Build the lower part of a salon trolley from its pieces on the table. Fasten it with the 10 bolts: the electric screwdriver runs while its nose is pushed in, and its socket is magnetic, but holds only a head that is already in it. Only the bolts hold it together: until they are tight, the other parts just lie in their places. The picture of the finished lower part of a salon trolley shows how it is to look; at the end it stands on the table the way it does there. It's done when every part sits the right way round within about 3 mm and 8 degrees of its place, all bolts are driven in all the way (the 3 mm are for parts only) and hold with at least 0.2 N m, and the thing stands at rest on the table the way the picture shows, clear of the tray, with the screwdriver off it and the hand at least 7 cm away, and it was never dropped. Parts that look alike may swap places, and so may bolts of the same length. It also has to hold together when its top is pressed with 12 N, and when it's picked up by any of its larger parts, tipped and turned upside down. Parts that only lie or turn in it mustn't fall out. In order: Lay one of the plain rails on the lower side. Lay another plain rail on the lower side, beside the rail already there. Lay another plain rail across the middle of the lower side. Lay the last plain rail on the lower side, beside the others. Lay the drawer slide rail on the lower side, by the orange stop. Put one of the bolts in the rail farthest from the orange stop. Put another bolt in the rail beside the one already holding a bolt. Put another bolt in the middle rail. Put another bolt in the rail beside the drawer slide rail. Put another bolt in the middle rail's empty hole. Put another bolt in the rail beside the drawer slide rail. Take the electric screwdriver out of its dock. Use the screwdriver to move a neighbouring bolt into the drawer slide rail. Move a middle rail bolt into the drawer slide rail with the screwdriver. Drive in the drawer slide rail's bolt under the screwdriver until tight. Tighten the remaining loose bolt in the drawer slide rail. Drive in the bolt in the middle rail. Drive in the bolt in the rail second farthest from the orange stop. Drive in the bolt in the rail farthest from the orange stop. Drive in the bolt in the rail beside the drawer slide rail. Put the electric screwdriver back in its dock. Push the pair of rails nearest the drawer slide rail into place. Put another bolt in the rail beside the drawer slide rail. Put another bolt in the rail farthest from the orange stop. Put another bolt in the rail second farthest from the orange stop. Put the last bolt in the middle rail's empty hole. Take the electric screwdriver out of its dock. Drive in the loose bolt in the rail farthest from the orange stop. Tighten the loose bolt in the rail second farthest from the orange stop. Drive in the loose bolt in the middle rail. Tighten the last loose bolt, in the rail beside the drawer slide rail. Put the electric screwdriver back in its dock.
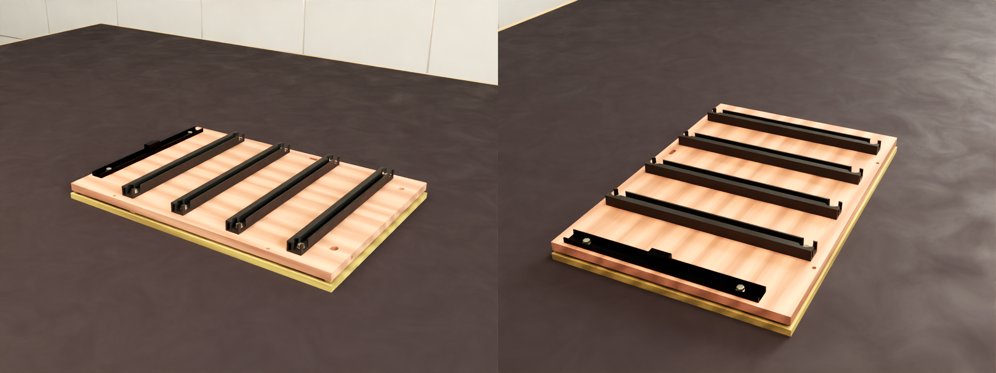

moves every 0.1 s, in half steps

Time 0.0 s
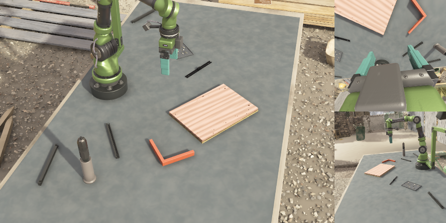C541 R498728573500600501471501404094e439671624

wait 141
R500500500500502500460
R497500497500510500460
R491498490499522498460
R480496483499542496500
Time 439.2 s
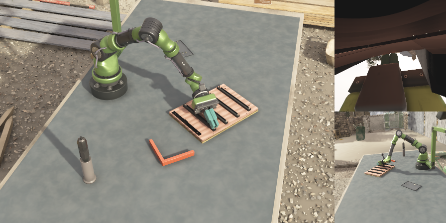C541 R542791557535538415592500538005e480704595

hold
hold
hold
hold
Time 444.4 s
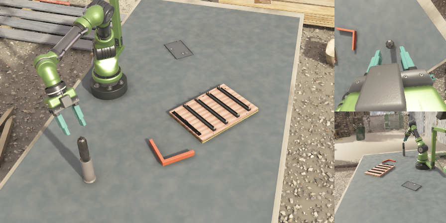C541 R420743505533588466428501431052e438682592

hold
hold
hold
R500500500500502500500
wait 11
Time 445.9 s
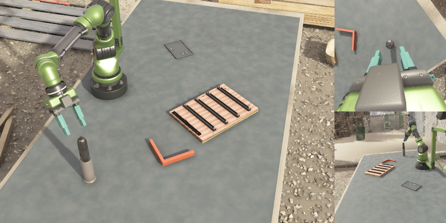C541 R420743505533588466427501432052e438682592

R502504499500502500500
R504510501500506500500
R508520498500510500500
R510530493500512500500
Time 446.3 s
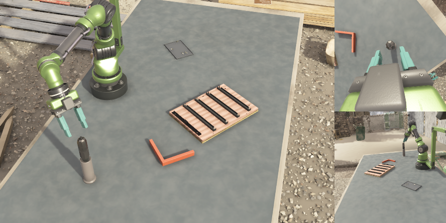C541 R421746505531588464424501435052e439681593

R512542486500510500500
R515552481500508500500
R516558478
R516558478
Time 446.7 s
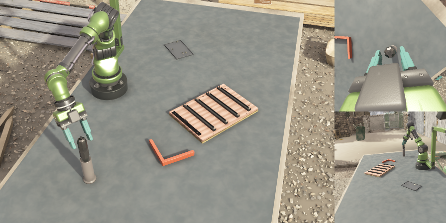C541 R425757501530588463421501439052e442685589

R512550479
R510540484
R509528489
R506516494
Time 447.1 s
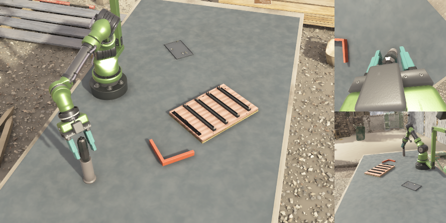C541 R427765498530588463421501439052e443688584

R503506497
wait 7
R500500500500500500460
R500500500500500500460
R500500500500500500460
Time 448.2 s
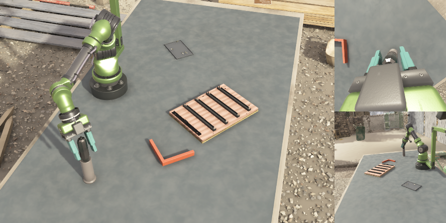C541 R427765497529588463421501439052e443689584

hold
R500500500500500500460
hold
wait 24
R501494502
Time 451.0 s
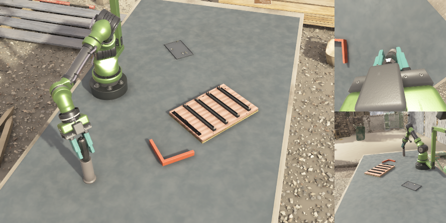C541 R427765497529588463421501439035e443689584

R501484502
R500470500
R499458498
R500446500500498500500e502492512
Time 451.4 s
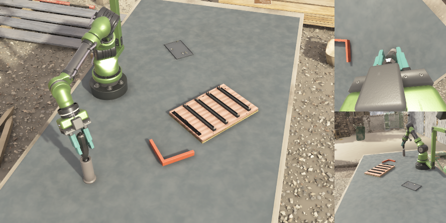C541 R427759498530588463421501439035e443687586

R498432501500494500500
R499420503500492500500
R499410503500492500500
R504410505500490500500
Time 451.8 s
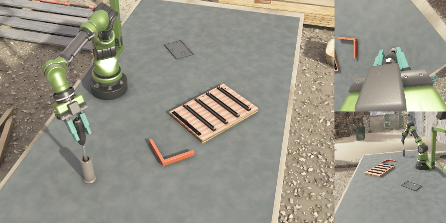C541 R427742498531588465424501435035e441685588

R512416511500490500500
R529430527500490500500
R543444545500492500500
R559456563500492500500
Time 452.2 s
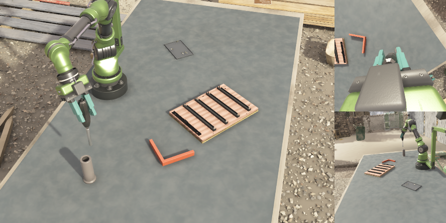C541 R434728505534588467429501430035e440680596

R567462574500492500500
R570468579500492500500
R568470579500492500500
R568470579502490499500
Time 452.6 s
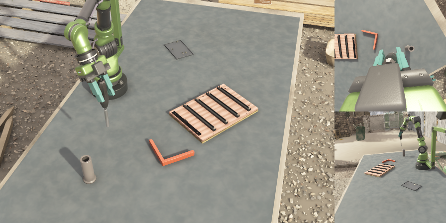C541 R448721522535588469433500426035e437672615

R568470579502490499500
R574474576500490500500
R582480569500490500500
R588486563502488499500
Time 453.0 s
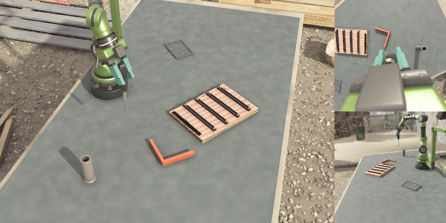C541 R464717538537588472439501421035e426669629

R592492560502486499500
R593496557500486500500
R595498557500486500500
R596500554500488500500
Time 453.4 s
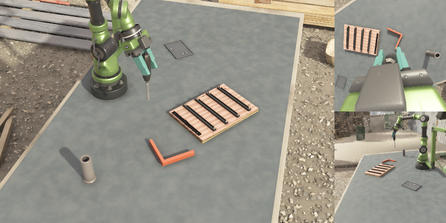C541 R484716550539589476447501415035e423669631

R598504552500488500500
R599514543499488498500
R600526532499490498500
R596540520502492499500
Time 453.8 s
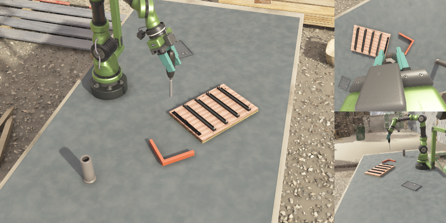C541 R503719558541588478453500412035e428669630

R594548513500492500500
R593552511500492500500
R593552509500492500500
R593552509499492498500
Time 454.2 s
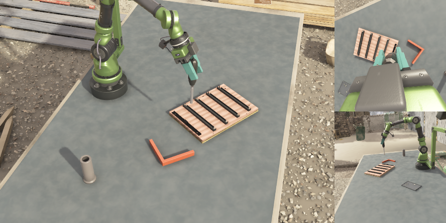C541 R525732561542589482459501409035e442671625

R591552510499492498500
R590552508500494500500e575526485
R584552508500494500500
R569554506
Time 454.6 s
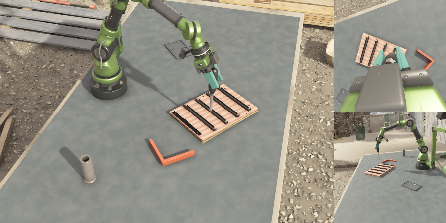C541 R542742563543589484463501407035e458676621

R547556504499496498500
R523554501
R503548497
R497536497
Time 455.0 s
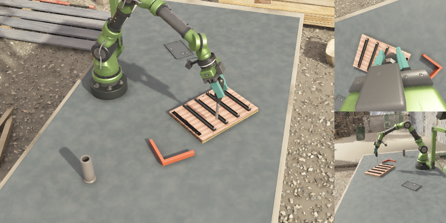C541 R548754564544588484465501407035e464680619

R497522499
hold
hold
R499498498
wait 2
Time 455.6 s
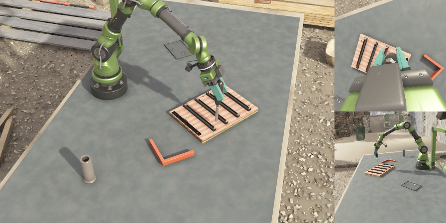C541 R548757563544588484464501407035e465680619

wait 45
R497500499
R495498491
R493500483
R490502476
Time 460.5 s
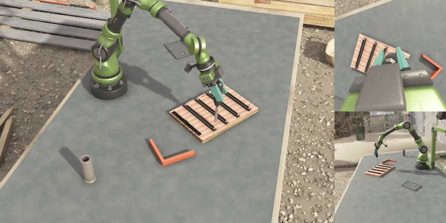C541 R547757562544588484464501407035e465680618

R489506478499500498500
R493510483
R498512492
R499510496
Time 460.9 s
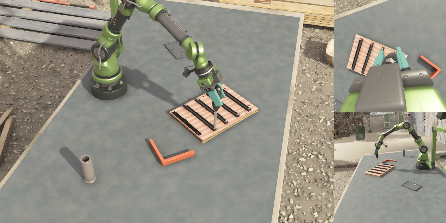C541 R546759558545588484464501407035e465681616

R498506501
R496504501
R496502501
R499502503
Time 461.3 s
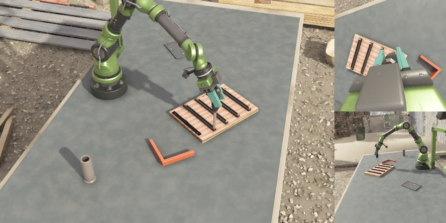C541 R545760558545588484464501407035e465681616

R503502503
R505502503
R504502501
R503502497
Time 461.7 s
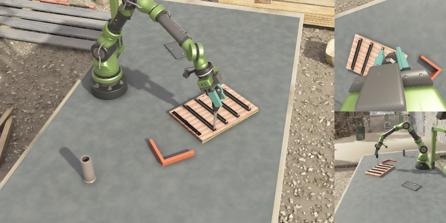C541 R546760558544588484464501407035e466681616

R503502495
R500502494
R497502497
R496502499
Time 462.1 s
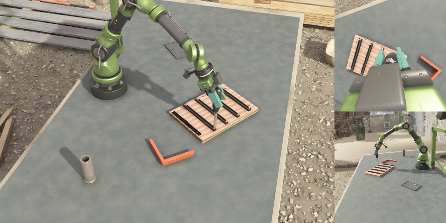C541 R546760557545588484464501407035e466682615

R496502501
R497504503
hold
R499504504
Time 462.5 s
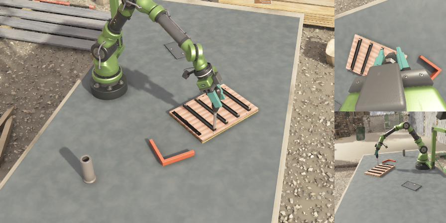C541 R545760558545588484464501407035e465681615

R501504504
R503504503
R503504501
R500506500
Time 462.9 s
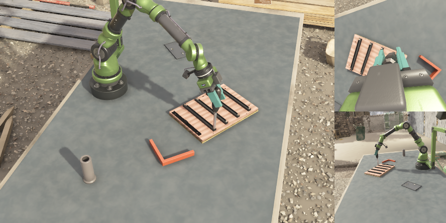C541 R546760558544588483464500407035e466681616

hold
hold
hold
hold
hold
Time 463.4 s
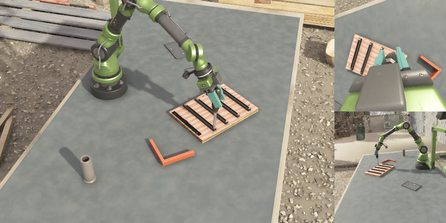C541 R545760558545588484464501407035e465681615

hold
hold
R501502502500498500500
R501500502500494500500
R501498504500478500500
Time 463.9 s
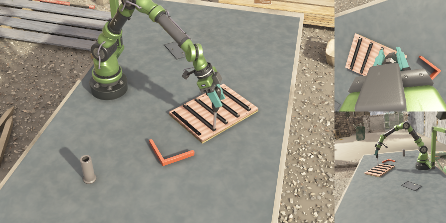C541 R545760558545588485468501405035e465681615

R502496506500458500500
R502496506500454500500
R501498504500462500500
R503500501500478500500
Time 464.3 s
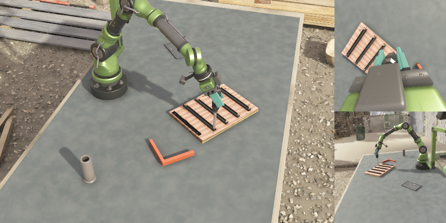C541 R546760559548588499497501400035e464682609

R504500499500490500500
R501500497500498500500
R497502499
R496502501
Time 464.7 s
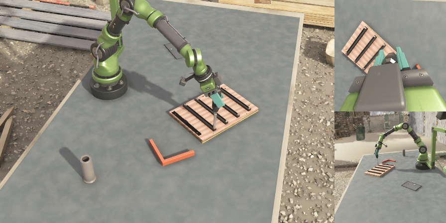C541 R546760559548588500498501400035e464683608

R497502503
R497502505
R500502506
R503500503
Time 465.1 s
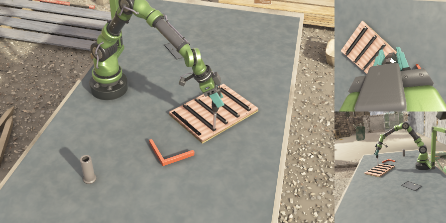C541 R546761560548588499498500400035e464682609

R505498503
R504498501
R502498499
R501498497
